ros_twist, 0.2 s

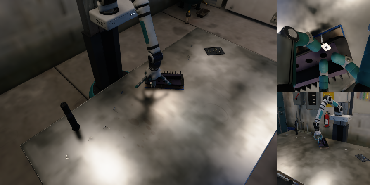R 574 -89 52, -11 7 -99, -77 62 13, 28, tips 0 -22 131, 112 -36 130, 13 18 132, -13 18 132, -111 -36 131. Base. Camera 1129 -772 973, -46 46 -76, 71 70 -1

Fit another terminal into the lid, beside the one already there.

twist: {linear: {x: -0.008, y: -0.014, z: -0.040}, angular: {x: 0.00, y: 0.00, z: 0.00}}
gripper: {position: 0.029}
thumb: {thumb_x: 0.000, thumb_y: -0.007, thumb_z: 0.009}
index: {index_x: 0.015, index_y: -0.003, index_z: -0.010}
middle: {middle_x: 0.003, middle_y: 0.004, middle_z: 0.007}
ring: {ring_x: -0.003, ring_y: 0.003, ring_z: 0.007}
little: {little_x: -0.008, little_y: -0.005, little_z: -0.006}
cmd_vel: {linear: {x: 0.000, y: 0.000}, angular: {z: 0.00}}
